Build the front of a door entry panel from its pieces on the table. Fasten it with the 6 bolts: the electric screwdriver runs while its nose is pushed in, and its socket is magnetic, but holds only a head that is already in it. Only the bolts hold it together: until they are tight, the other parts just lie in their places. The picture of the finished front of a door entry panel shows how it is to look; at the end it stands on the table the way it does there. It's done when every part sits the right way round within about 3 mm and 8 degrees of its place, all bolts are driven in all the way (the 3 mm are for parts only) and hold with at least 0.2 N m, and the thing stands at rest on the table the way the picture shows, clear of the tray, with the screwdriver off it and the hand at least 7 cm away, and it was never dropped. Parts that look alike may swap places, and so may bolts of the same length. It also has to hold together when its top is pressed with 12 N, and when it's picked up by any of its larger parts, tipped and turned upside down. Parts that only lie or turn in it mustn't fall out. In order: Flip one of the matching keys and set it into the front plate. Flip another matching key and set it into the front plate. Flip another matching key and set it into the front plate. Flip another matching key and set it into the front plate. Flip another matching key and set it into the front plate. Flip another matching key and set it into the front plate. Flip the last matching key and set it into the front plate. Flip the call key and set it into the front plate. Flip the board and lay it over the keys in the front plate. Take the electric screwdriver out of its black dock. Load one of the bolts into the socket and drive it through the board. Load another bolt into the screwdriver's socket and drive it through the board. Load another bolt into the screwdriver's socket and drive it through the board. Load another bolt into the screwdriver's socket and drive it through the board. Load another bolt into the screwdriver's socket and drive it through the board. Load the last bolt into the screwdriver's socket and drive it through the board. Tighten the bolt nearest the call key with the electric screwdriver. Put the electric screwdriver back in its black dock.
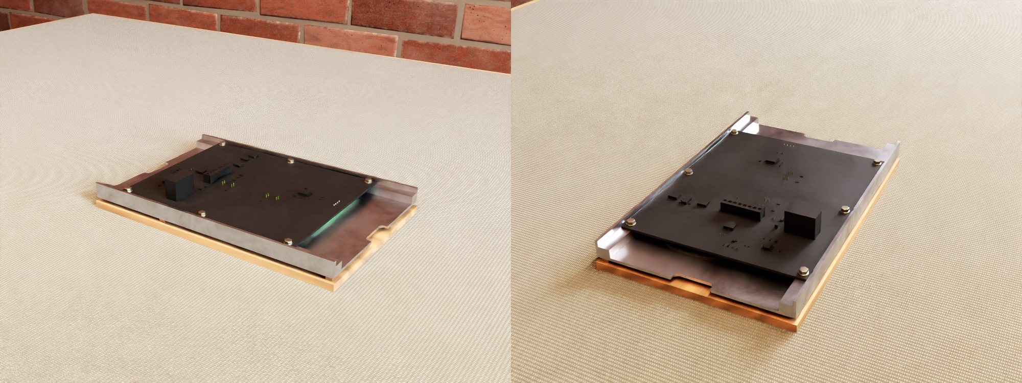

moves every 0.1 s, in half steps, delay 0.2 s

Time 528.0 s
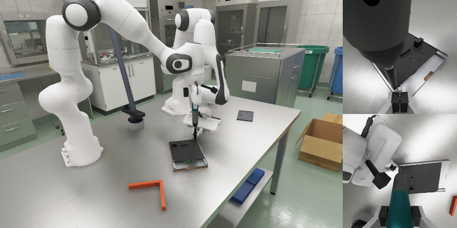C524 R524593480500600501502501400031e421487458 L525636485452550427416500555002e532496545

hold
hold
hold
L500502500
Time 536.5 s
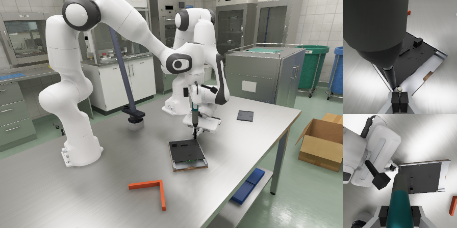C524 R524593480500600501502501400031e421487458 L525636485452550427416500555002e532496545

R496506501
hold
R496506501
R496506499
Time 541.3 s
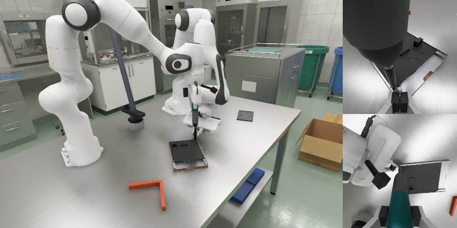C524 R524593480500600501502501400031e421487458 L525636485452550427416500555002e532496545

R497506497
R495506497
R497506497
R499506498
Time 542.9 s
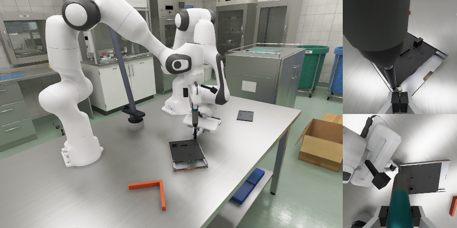C524 R524593480500600501502501400031e421487458 L525636485452550427416500555002e532496545

R498504500 L500502500
R498500500 L500502500
R498498500 L498504500
R500498500
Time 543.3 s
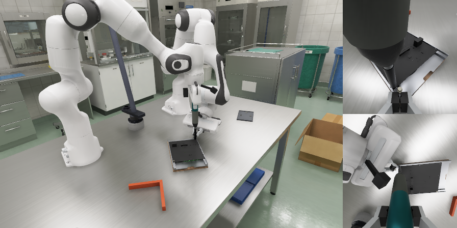C524 R524593480500600501502501400031e421487458 L525636485452550427416500555002e533497544

L498504501
hold
hold
hold
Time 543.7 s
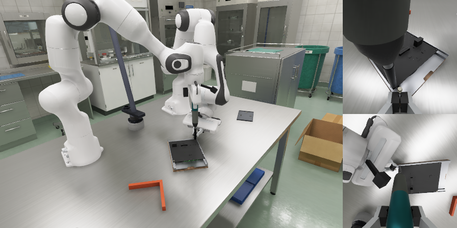C524 R524593480500600501502501400031e421487458 L525637485453549427416501555002e533497544

R498498500500500502500
hold
hold
R500498500
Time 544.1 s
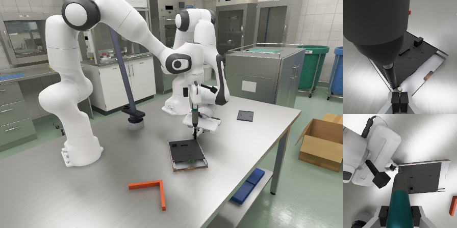C524 R524593480500600501502501400031e421487458 L525637485453549427416501555002e533497544

R500500500
R500506500
R498512500
hold
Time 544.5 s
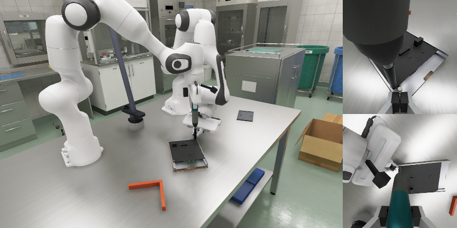C524 R524593480500600501502501400031e421487458 L525637485453549427416501555002e533497544

R496510499
R496510499
hold
hold
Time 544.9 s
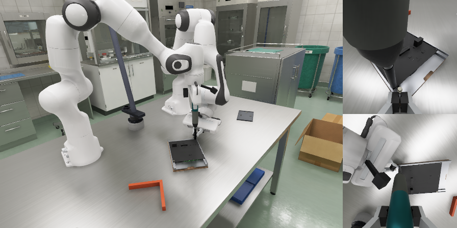C524 R524593480500600501502501400031e421487458 L525637485453549427416501555002e533497544

hold
hold
hold
hold
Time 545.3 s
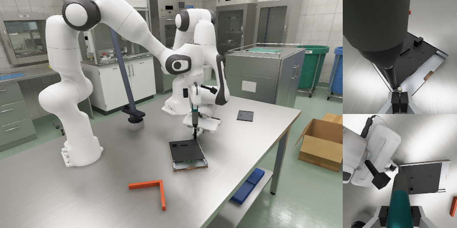C524 R524593480501600501502501400031e421487458 L525637485453549427416501555002e533497544

hold
hold
hold
hold
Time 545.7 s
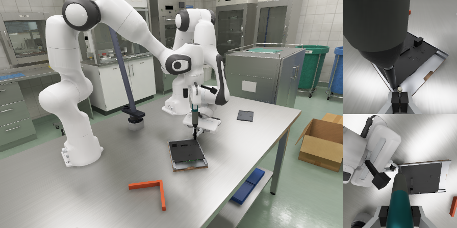C524 R524594480501600501502501400031e421487458 L525637485453549427416501555002e533497544

hold
hold
hold
hold
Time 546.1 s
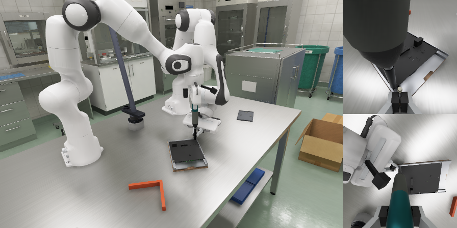C524 R524594480501600501503501400031e421487458 L525637485453549427416501555002e533497544

hold
hold
hold
hold
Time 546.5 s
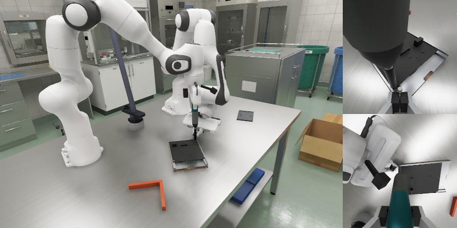C524 R524594480501600501503501400031e421487458 L525637485453549427416501555002e533497544

hold
hold
R498504500
R500494500
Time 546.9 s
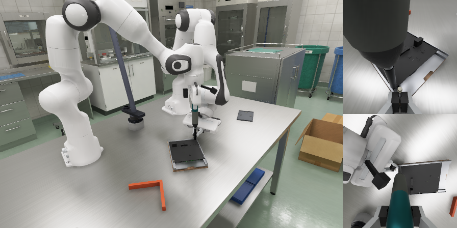C524 R524594480501600501503501400031e421487458 L525637485453549427416501555002e533497544

R500482500
R500468500
R500452500
R500448500
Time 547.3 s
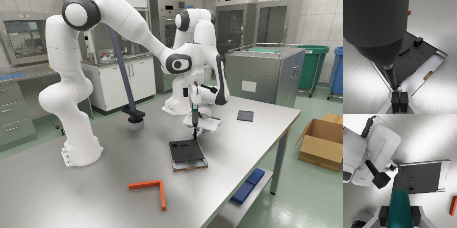C524 R524592480500600501502501400031e421486458 L525637485452549427416501555002e533497544

R500454500
R500464498
R500478498
hold
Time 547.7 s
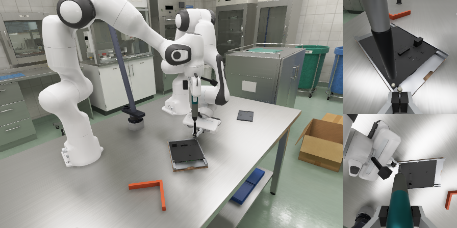C524 R524584480499600500503500400031e416485460 L525637485452549427416501555002e533497544

hold
hold
hold
hold
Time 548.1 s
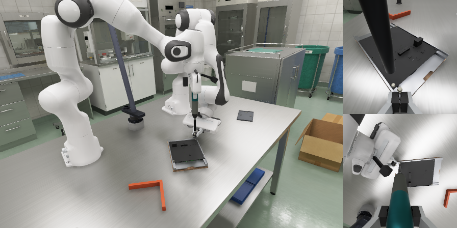C524 R524580480499600501502501400031e415484460 L525637485452549427416501555002e533497544

hold
hold
hold
hold
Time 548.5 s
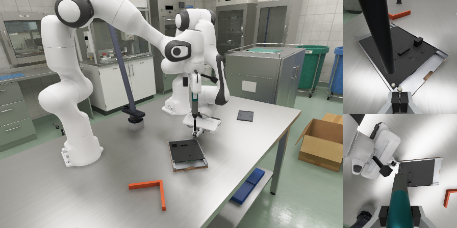C524 R524580480499600501503501400031e415484460 L525637485452549427416501555002e533497544

hold
hold
hold
hold
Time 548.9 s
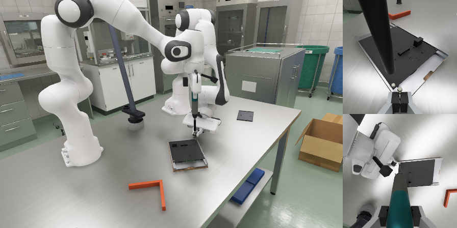C524 R524580480499600501503501400031e415484460 L525637485452549427416501555002e533497544

hold
hold
hold
hold
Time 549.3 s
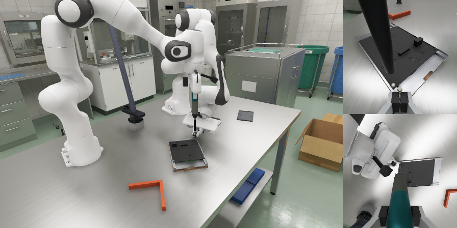C524 R524580480499600501503501400031e415484460 L525637485452549427416501555002e533497544

hold
hold
hold
hold
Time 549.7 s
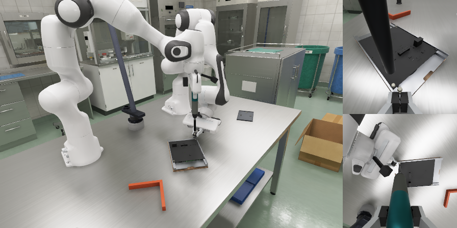C524 R524580480499600501503501400031e415484460 L525637485452549427416501555002e533497544

hold
hold
hold
hold
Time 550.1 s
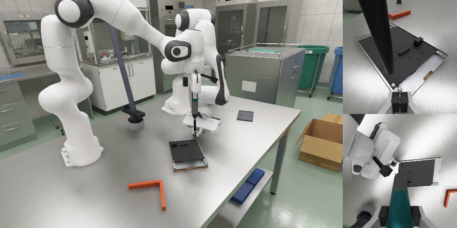C524 R524580480499600501503501400031e415484460 L525637485452549427416501555002e533497544

hold
hold
hold
hold
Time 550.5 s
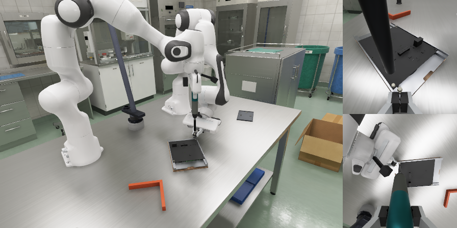C524 R524580480499600501503501400031e415484460 L525637485452549427416501555002e533497544

hold
hold
hold
hold
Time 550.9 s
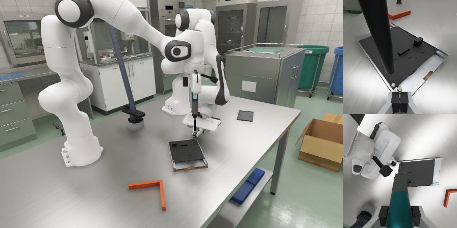C524 R524580480499600501503501400031e415484460 L525637485452549427416501555002e533497544

hold
hold
hold
hold
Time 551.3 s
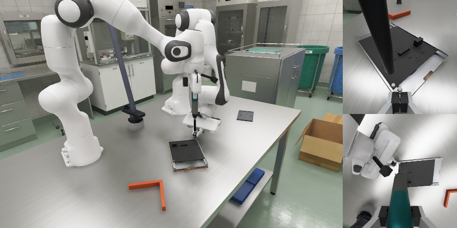C524 R524580480499600501503501400031e415484460 L525637485452549427416501555002e533497544

hold
hold
hold
hold
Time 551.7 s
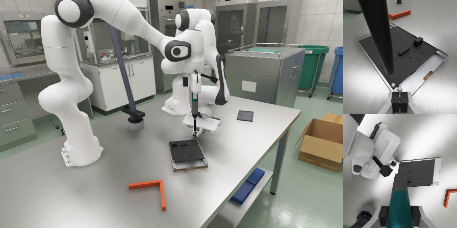C524 R524580480499600501503501400031e415484460 L525637485452549427416501555002e533497544

hold
hold
hold
hold
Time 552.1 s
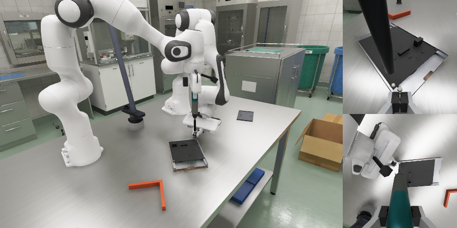C524 R524580480499600501503501400031e415484460 L525637485452549427416501555002e533497544

hold
hold
hold
hold
